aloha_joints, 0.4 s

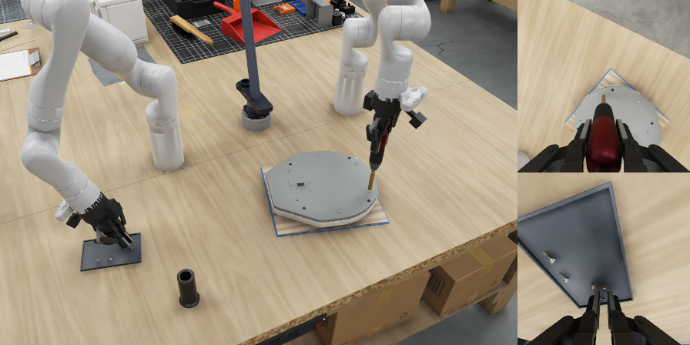R joints -46 40 15 120 -49 45 -20, 337 -539 794, 23 36 -91, -85 53 -1, 10. L joints 24 26 -5 88 3 65 -53, 480 115 988, 1 0 -100, 40 -92 0, 34. Camera 1199 -571 1741, -67 32 -67, 44 90 0
[0.414, 0.452, -0.090, 1.541, 0.050, 1.143, -0.927, 0.39, -0.806, 0.706, 0.270, 2.097, -0.861, 0.777, -0.343, 0.12]

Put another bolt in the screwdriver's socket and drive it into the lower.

[0.414, 0.453, -0.090, 1.547, 0.050, 1.136, -0.927, 0.23, -0.809, 0.718, 0.266, 2.094, -0.865, 0.771, -0.334, 0.00]
